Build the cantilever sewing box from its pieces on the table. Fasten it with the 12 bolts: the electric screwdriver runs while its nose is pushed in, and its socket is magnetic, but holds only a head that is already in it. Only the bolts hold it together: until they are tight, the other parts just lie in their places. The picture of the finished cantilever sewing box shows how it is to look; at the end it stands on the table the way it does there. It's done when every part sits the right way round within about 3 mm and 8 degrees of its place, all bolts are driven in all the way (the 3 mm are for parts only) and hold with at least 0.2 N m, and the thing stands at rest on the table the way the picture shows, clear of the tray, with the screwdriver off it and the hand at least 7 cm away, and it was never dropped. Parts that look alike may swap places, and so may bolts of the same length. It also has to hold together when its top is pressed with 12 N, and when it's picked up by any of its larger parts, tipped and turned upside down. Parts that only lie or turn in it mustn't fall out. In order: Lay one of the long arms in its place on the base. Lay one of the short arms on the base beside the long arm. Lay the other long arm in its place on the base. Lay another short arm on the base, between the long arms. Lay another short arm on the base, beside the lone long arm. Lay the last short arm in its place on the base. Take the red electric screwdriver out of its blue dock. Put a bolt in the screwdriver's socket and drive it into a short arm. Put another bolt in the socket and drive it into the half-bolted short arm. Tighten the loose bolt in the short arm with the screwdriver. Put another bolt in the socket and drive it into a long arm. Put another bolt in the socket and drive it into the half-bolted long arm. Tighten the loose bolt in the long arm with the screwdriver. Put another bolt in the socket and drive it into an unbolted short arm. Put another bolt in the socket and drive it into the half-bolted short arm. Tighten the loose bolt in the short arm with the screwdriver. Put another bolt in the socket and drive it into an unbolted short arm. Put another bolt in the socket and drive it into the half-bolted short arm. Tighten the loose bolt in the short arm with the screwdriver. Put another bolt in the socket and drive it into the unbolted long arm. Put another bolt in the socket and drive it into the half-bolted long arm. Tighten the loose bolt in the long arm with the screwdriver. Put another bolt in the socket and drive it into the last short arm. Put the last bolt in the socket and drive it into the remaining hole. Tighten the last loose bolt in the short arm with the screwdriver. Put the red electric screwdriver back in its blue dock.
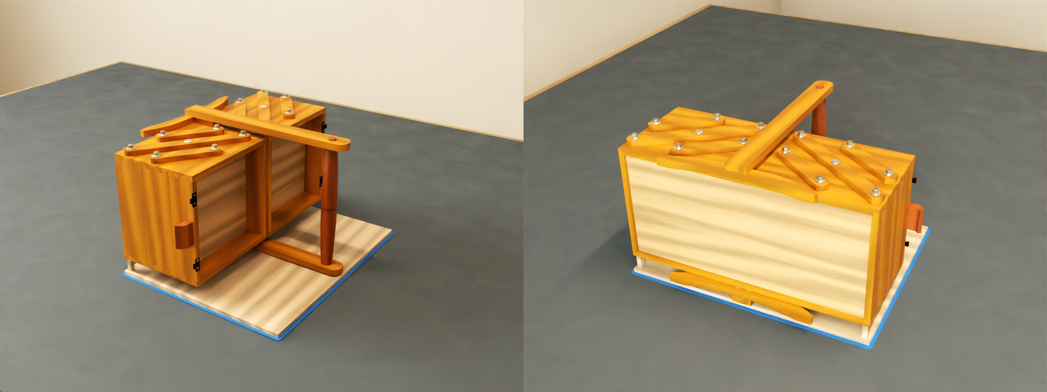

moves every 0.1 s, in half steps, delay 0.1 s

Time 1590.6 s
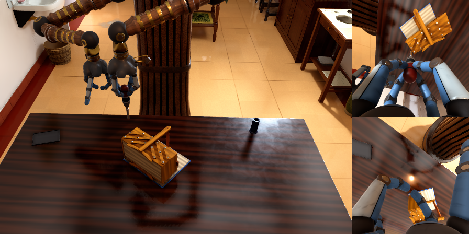C542 R402735570500600500597500477009t500486663i646500657m500514663r354500658e323678637 L445699518498600503587503451028t500523677i522500677m501476678r476500678e540599553

Lt502472481
Lt502472482
Lt502472482
Lt502472481
Lt502472481
Lt502472481
Lt502472482
Lt502472482
Lt502472481
Lt502472481
Lt502472481
Lt502472482
Lt502472482
Lt502472481
Lt502472481
Lt502472481
Lt502472482
Lt502472482
Lt502472481
Lt502472481
Lt502472481
Lt502472482
Lt502472482
Lt502472481
Lt502472481
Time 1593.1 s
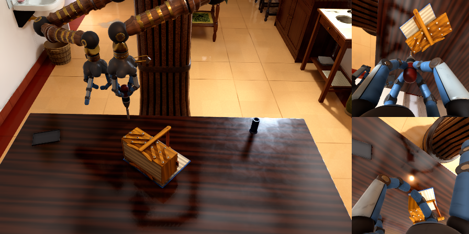C542 R402735570500600500597500477009t500486663i646500657m500514663r354500658e323678637 L445699518498600503587503451028t500523677i522500677m501476678r476500678e540599553

Lt502472481
Lt502472482
Lt502472482
Lt502472481
Lt502472481
Lt502472481
Lt502472482
Lt502472482
Lt502472481
Lt502472481
Lt502472481
Lt502472482
Lt502472482
Lt502472481
Lt502472481
Lt502472481
Lt502472482
Lt502472482
Lt502472481
Lt502472481
Lt502472481
Lt502472482
Lt502472482r538500474
Lt502472481
Lt502472481
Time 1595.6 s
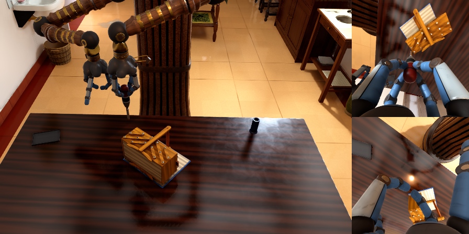C542 R402735570500600500597500477009t500486663i646500657m500514663r354500658e323678637 L445699518498600503587503451028t500523677i522500677m501476678r476500678e540599553

Lt502472481
Lt502472482
Lt502472482
Lt502472481
Lt502472481
Lt502472481
Lt502472482
Lt502472482
Lt502472481
Lt502472481
Lt502472481
L516498504t502472482
L534498507t502472482
L558498510t502472481
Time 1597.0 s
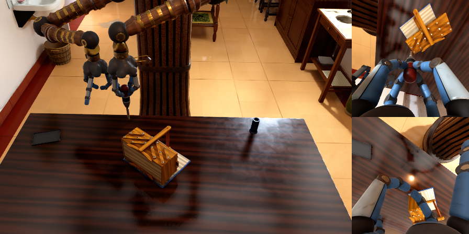C542 R402735570500600500597500477009t500486663i646500657m500514663r354500658e323678637 L446699518498600503587503451028t500523677i522500677m500476678r476500678e541599553

L576500513t502472481e565500500
L591504513t502472482r538499474e586520498
L601504514t502472482
L607506514t502472482e595510512
L605504516t502472481e601526512
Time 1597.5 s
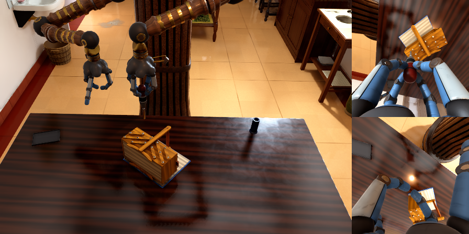C542 R402735570501600500597500477009t500486663i646500657m500514663r354500658e323678637 L467701521498600502587503451028t500523677i522500677m501476678r476500678e562598554

L605504516t502472481
L605504516t502472481
L605504516t502472482
L607502517t502472482
L607502517501500501500t502472481
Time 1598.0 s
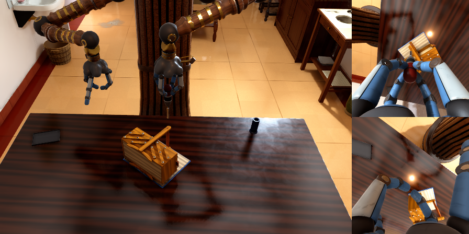C542 R402735570500600500597500477009t500486663i646500657m500514663r354500658e323678637 L496703524498600502587503451028t500523677i522500677m501476678r476500678e589599562

L608504516t502472481e587518545
L608506516t502472482e592542545
L607506517t502472482
L604506520t502472482e574514555
L603508524t502472481
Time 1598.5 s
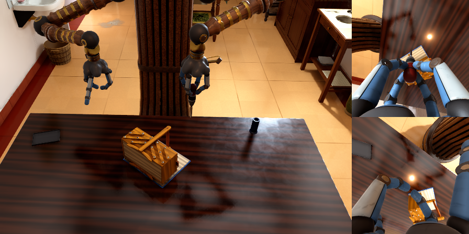C542 R402734570500600500597500477009t500486663i646500657m500514663r354500658e323678637 L525705529497600503587504451028t500523677i522500677m501476678r476500678e614603576

L602508529t502472481
L602510531t502472481
L602512534t502472482
L599514537t502472482
L596516540500500500500t502472482
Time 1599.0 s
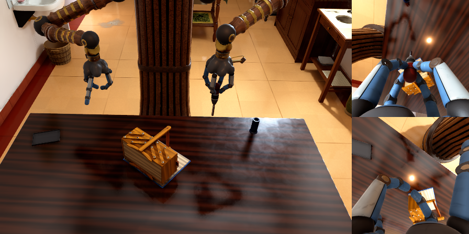C542 R402734570500600500597500477009t500486663i646500657m500514663r354500658e323678637 L553708536497600503587504451028t500523677i522500677m501476678r476500678e632603596

L594516543t502472481
L595516544t502472481r538500474
L595516544t502472481
L595516544t502472482
L595516544t502472482
